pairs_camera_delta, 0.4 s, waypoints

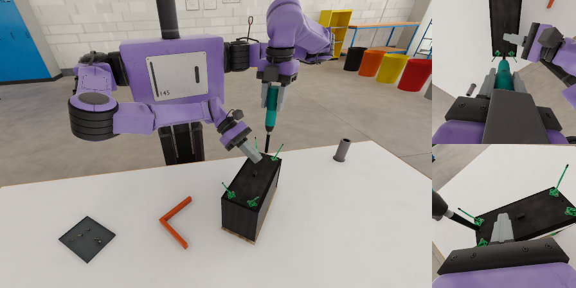R 128 45 621, 66 74 -11, -65 49 -58, 0. L 165 -115 572, 3 83 56, -78 -33 54, 36. Base. Camera 1334, -4 -83 -56

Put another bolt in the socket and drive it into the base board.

R: position x=+13 y=+16 z=+11 rotation rx=-4.0 ry=-3.6 rz=-2.7 | L: position x=+0 y=+0 z=-1 rotation rx=-0.2 ry=-0.1 rz=-0.3 grip=-36 | base forward=+0 left=+0 turn_left=+0.0
